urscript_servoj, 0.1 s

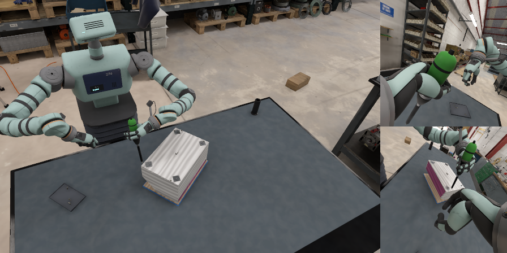R joints 68 59 -38 101 134 -99 20, 468 -151 296, -23 -1 -97, 36 93 -9, 4, tips 15 27 90, 15 52 91, 6 36 62. L joints 58 45 -34 98 122 -52 42, 503 10 342, -39 -82 -42, -85 50 -16, 0, tips 12 -34 103, 17 -39 104, 4 -37 101. Torso joints 248. Base. Camera 1314 -112 1151, -64 34 -69, 42 90 5
servoj([1.1935, 1.0348, -0.6673, 1.7575, 2.3356, -1.7239, 0.3469]) # right
rq_move(241) # right
set_thumb([0.015, 0.027, 0.090]) # right
set_index([0.015, 0.052, 0.091]) # right
set_middle([0.006, 0.036, 0.062]) # right
servoj([1.0082, 0.7866, -0.5943, 1.7172, 2.1318, -0.9095, 0.7283]) # left
rq_move(255) # left
set_thumb([0.012, -0.034, 0.103]) # left
set_index([0.017, -0.039, 0.104]) # left
set_middle([0.004, -0.037, 0.101]) # left
set_torso([0.248])
set_base([0.000, 0.000, 0.0000])

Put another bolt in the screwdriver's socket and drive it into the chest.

servoj([1.1932, 1.0353, -0.6672, 1.7584, 2.3356, -1.7236, 0.3473]) # right
rq_move(242) # right
set_thumb([0.015, 0.028, 0.090]) # right
set_middle([0.005, 0.037, 0.062]) # right
servoj([1.0231, 0.8183, -0.6144, 1.6855, 2.1284, -0.8486, 0.8819]) # left
set_thumb([0.018, -0.054, 0.094]) # left
set_index([0.015, -0.020, 0.092]) # left
set_middle([0.004, -0.036, 0.101]) # left
